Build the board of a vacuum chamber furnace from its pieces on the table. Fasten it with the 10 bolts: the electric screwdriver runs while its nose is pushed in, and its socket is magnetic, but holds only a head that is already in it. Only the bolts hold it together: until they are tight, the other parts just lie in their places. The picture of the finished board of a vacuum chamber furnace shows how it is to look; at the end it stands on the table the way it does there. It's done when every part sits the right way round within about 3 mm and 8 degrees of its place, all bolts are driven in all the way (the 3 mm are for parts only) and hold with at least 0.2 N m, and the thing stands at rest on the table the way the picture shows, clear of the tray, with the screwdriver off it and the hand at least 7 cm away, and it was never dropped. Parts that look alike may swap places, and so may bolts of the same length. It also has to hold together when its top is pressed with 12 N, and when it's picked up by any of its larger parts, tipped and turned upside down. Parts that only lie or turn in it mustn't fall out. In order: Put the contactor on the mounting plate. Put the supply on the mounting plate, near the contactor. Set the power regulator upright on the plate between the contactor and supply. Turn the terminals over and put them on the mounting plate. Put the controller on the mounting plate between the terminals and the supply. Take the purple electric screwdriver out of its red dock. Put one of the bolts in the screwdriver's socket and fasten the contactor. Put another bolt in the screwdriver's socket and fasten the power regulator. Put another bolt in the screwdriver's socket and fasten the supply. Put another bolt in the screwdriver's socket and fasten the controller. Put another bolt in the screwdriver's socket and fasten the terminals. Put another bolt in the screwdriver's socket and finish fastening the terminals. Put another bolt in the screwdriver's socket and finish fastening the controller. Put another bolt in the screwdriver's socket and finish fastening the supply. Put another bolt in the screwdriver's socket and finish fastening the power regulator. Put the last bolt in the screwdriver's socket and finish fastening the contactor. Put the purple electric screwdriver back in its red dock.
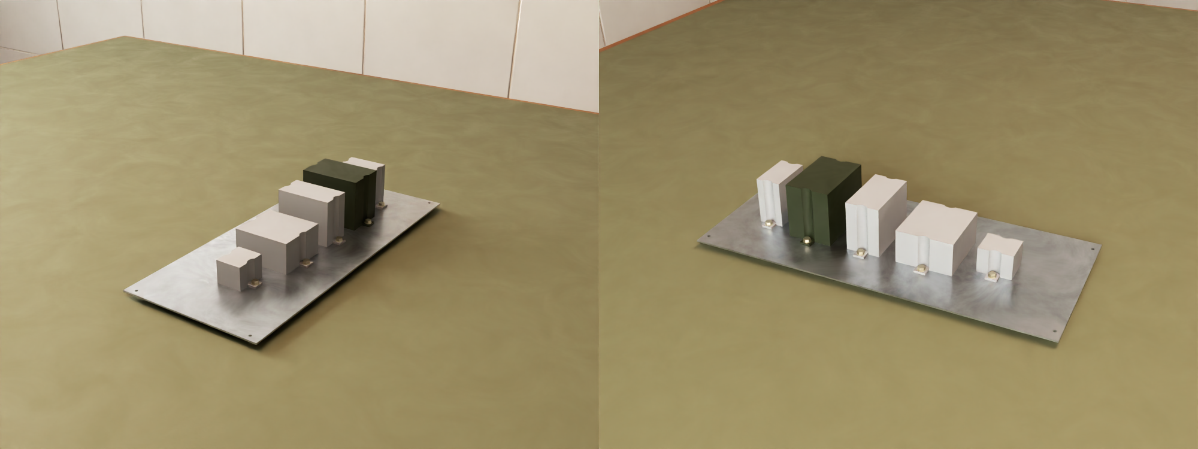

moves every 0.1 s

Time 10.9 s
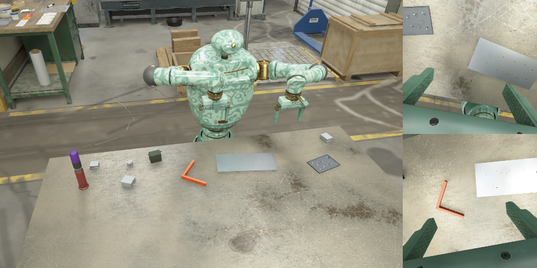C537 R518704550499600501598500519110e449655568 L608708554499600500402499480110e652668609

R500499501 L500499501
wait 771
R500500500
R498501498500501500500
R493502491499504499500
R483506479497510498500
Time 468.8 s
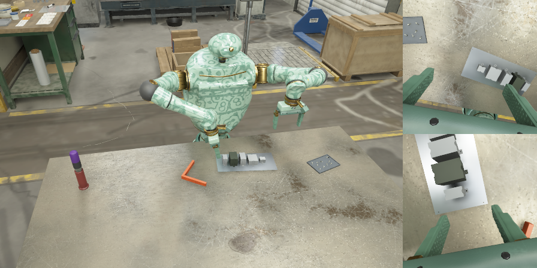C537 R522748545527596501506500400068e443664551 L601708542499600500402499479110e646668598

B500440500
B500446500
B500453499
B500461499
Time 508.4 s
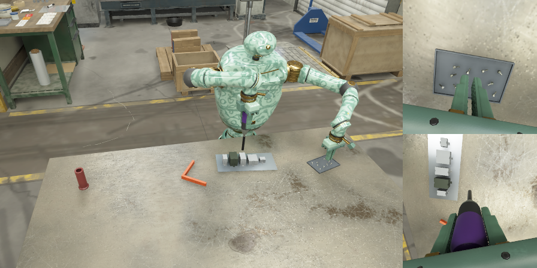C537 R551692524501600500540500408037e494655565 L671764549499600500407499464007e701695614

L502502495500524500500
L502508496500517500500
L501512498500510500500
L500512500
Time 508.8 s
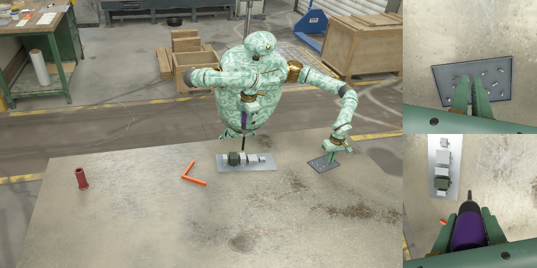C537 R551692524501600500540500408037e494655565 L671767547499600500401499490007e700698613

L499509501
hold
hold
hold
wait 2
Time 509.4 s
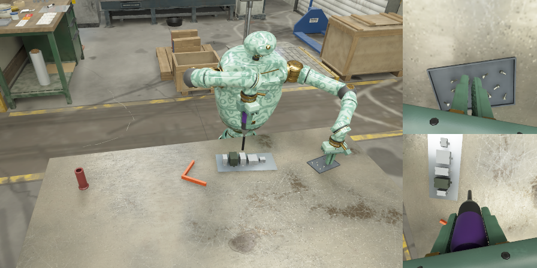C537 R551692524501600500540500408037e494655565 L671769547499600500400499491007e700699613

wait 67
L500501501
L500502500499501500500
L500504500499502499500
L500506500500502499500
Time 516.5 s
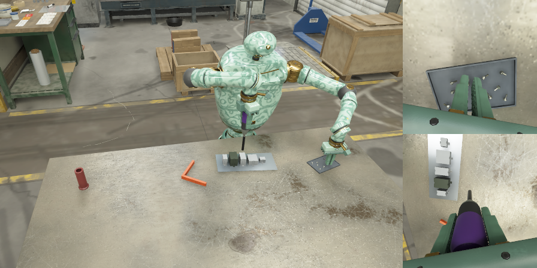C537 R551692524501600500540500408037e494655565 L671771547499600499400499492007e700700613

L500508500500502500500
L500507500
L500505500
L500504501
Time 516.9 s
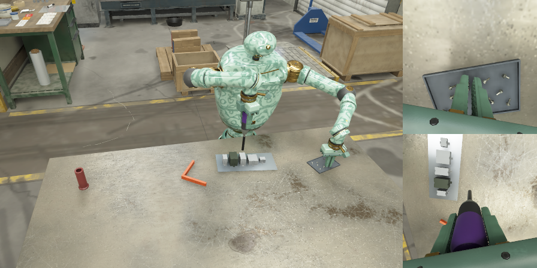C537 R551692524501600500540500408037e494655565 L671774546499600500400499494007e699701612

L500503501
L500503501
hold
hold
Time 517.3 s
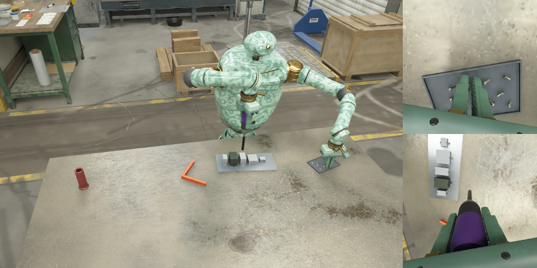C537 R551692524501600500540500408037e494655565 L671774547499600500400499494007e699702612

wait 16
L499502501500500500503
L499502501500500500503
hold
L500502501500500500496
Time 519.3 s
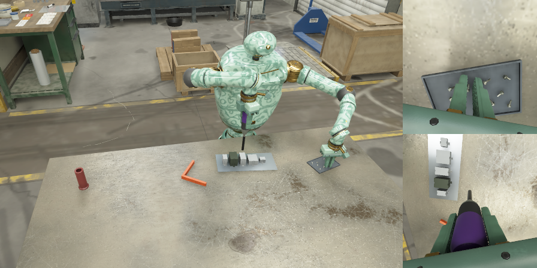C537 R551692524501600500540500408037e494655565 L671774547499600500400499494010e699702612

hold
L500502501
hold
hold
L500502501500500500495
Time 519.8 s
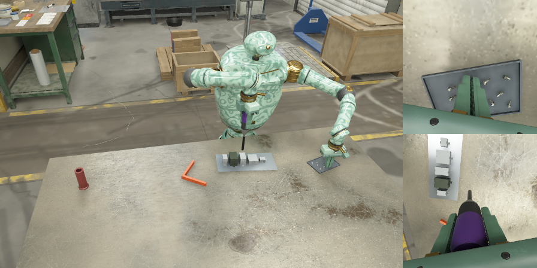C537 R551692524501600500540500408037e494655565 L671774547499600500400499494002e699702612

hold
hold
hold
hold
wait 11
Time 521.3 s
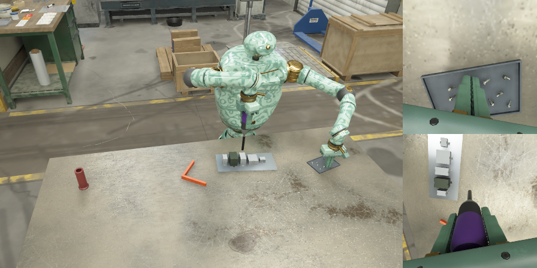C537 R551692524501600500540500408037e494655565 L671774547499600500400499494001e699702612

hold
hold
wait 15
R502498501500498500500 L500499501
R503498501500497500500 L499494501
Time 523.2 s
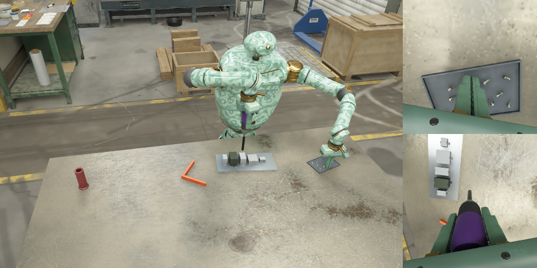C537 R551692524501600500541500409037e494655565 L671774547499600500400499494001e699702612

R505499502500494500500 L491487498499496503500
R507499503500492500500 L480482496499490507500
R508500503500491500500 L464483493499483513500
R509500502500490500500 L452487491499478518500
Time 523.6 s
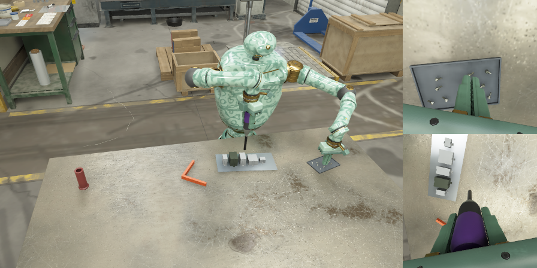C537 R554692525501600501550500413037e496655564 L663769545490599498403490480001e699700611

R509500502500489500500 L445489489500475521500
R509499502500490500500 L444489489502474522500
R509499502500490500500 L443489490504475523500
R510500502500490500500 L445490492505476524500
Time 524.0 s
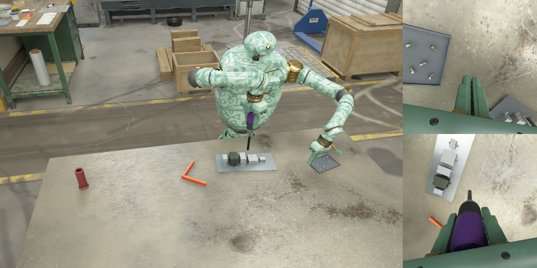C537 R558692525500600501563501422037e499654564 L640764541462592492424464447001e696703608

R510500502500490500500 L445489491507476524500e492510493
R509499502500490500500 L445488489509477525500
R509498502500489500500 L445487488511478525500
R508498503500489499500 L448487490512480525500
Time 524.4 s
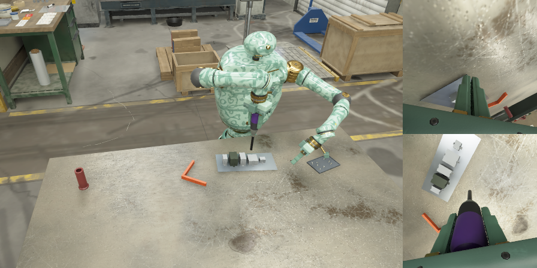C537 R562693526500600501574501432037e503654563 L616760537436576486461453421001e691707604

R508498503499490499500 L447486490514481525500
R508499503499490500500 L445484489515482526500
R508500503500490500500 L444485488516484526500
R508500503500490500500 L444486487517486526500
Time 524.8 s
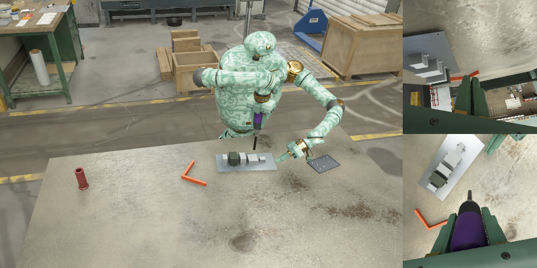C537 R566693526500600501583500444037e505654563 L593754532417552482498465406001e683716599

R507504502500492500500 L446487489518488526500
R506510502500495500500 L449488492518489525500
R504516501500497500500 L458491494515492521500
R501519501 L471493496510495514500e479514497
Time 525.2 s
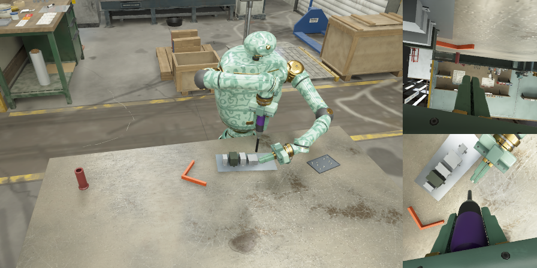C537 R568697527500600501587500452037e506656562 L573750529407529480519491402001e669726596

R499516501 L485496498506497508500
R499510501 L495498500502499503500
R499504501
R500501501
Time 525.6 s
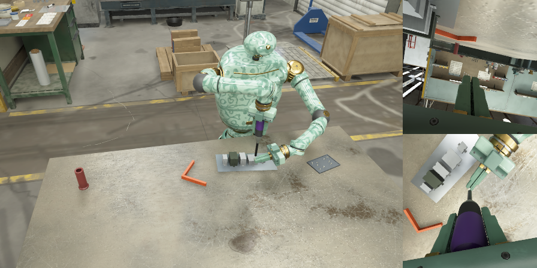C537 R568703527500600501588500452037e505659560 L568748528405521478522500403001e666728596

hold
R500498501
hold
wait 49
R499500502
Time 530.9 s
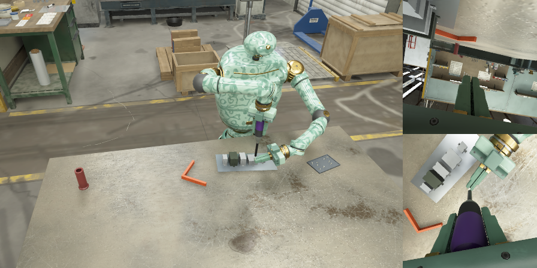C537 R568703527500600501588500452037e505659560 L568748528405521478522500402001e666728596

R499501502
R500503503
R501505503
R501504503
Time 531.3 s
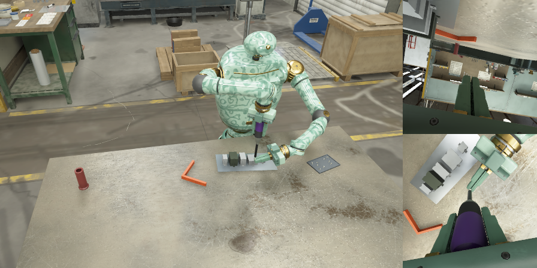C537 R568706527500600501588500452037e504660560 L568748528405521478522500402001e666728596

R501502502
R500500502
hold
hold
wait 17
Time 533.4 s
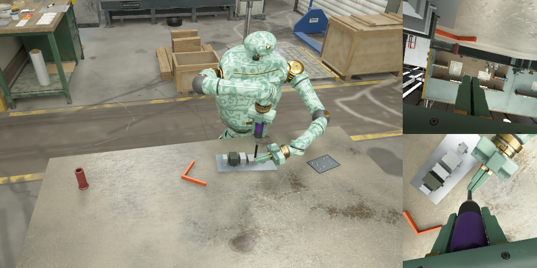C537 R568706528500600501588500452037e504661560 L568748528405521478522500402001e666728596

R500495500
R500490499
R500492499
R500498499
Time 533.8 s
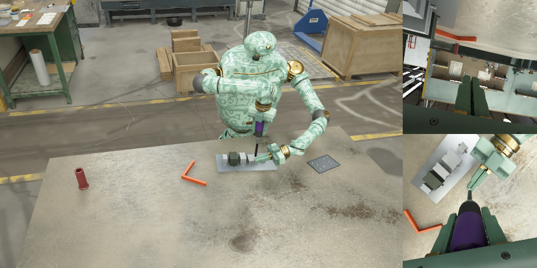C537 R568704527500600501588500452037e505659560 L568748528405521478522500402001e666728596

R499502500
R500503501
R500502503
R500502503
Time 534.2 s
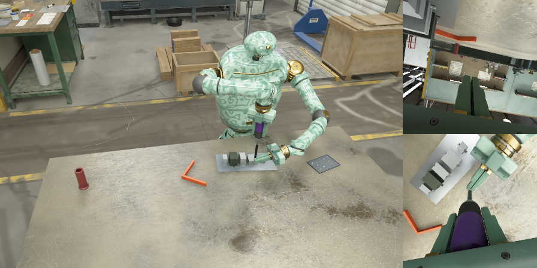C537 R568706527500600501588500452037e504660560 L568748528405521478522500402001e666728596

R500502502
R500502502
R501501501
hold
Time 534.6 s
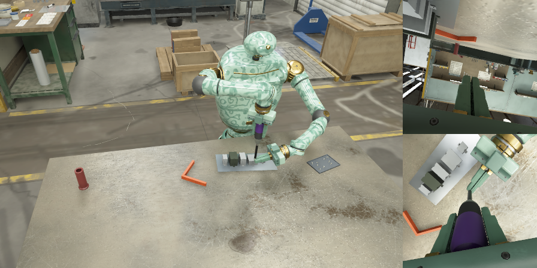C537 R568708527500600501588500452037e504661560 L568748528405521478522500402001e666728596

R501499500500499500500
R500498500500498500500
R500498501500500500500
R500499504500503500500
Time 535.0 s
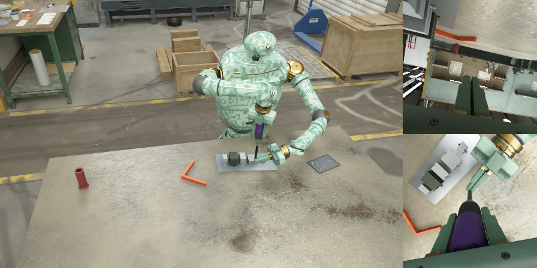C537 R568708527500600501588500452037e505661560 L568748528405521478522500402001e666728596

R499499504500502500500
R498499501500498500500
R499498499500498500500
R501498499500502500500
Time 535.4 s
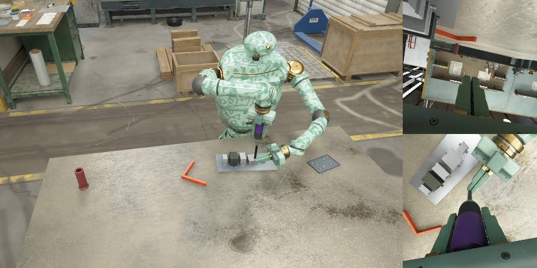C537 R568708528500600501588500453037e504661560 L568748528405521478522500402001e666728596

R502498501500502500500
R501498503500498500500
R499498502500498500500
R498498499500502500500
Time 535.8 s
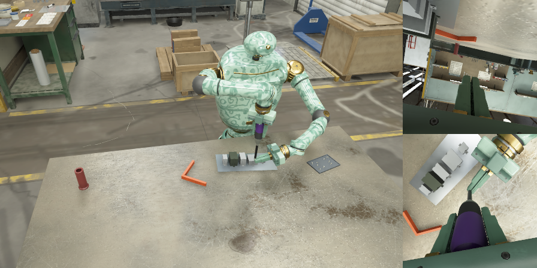C537 R568708528500600501588501452037e504661560 L568748528405521478522500402001e666728596

R500499499500502500500
R503499502500498500500
R502498503500498500500
R499498503500502499500
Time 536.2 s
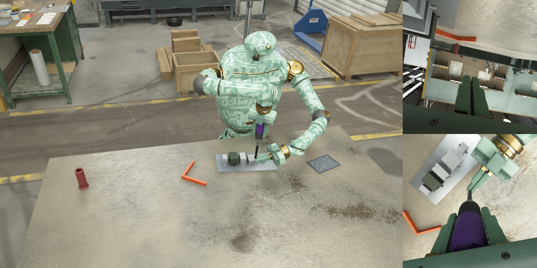C537 R569708528499600501588501453037e505661560 L568748528405521478522500402001e666728596

R497498501500509499500
R499498500500513500500
R501498500500516500500
R501498501500518500500 L500499501
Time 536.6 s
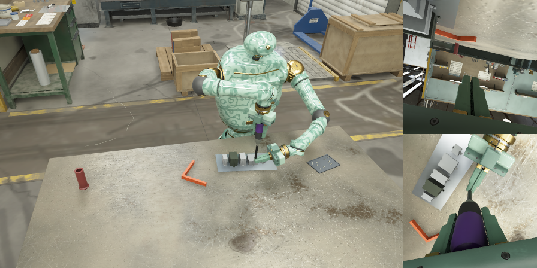C537 R568708528500600501577500436037e504662559 L568748528405521478522500402001e666728596

R499498501500520500500
R499499501500520500500
R500499501500519500500
R500499501500519500500
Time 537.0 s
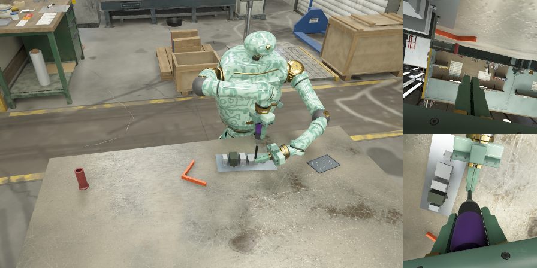C537 R568708528501600501555501417037e504662559 L568748528405521478522500402001e666728596

R499499501500519500500e499506498
R499499501500519500500
R499499501500519500500
R500498501499519500500
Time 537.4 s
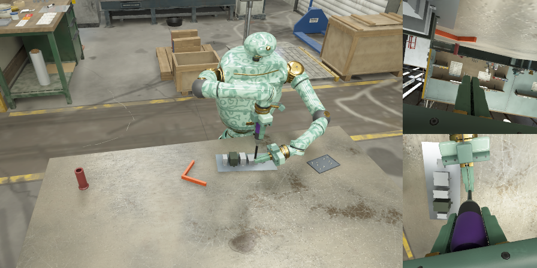C537 R568708528501600501530500404037e504664559 L568748528405521478522500402001e667728595

R500499502499519500500
R500499501500519500500
R500499500500520500500
R500499501500519500500
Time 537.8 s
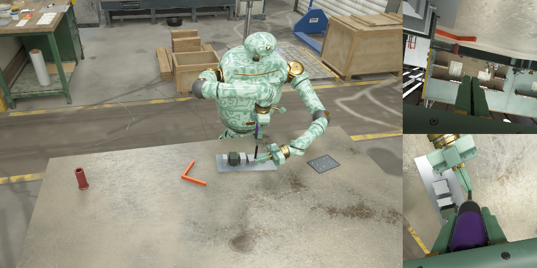C537 R568708528501600500505500400037e504665558 L568748528405521478522500402001e667728595

R500500502500509500500
R500500502500496500500
R500500501500492500500
hold
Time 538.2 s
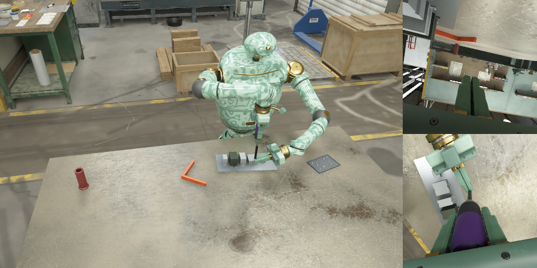C537 R568708528501600500503500400037e504665558 L568748528405522478522500402001e667728595

hold
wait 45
R500499501500499500500
R501498501500498500500
R500498502500500500500
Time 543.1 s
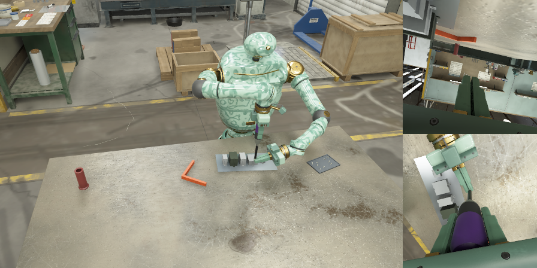C537 R568708528501600500504500400037e504665558 L568748528405522478522500402001e667728595

R499498503500503500500
R498499501500501500500
R499499499500497500500
R501498499500499500500
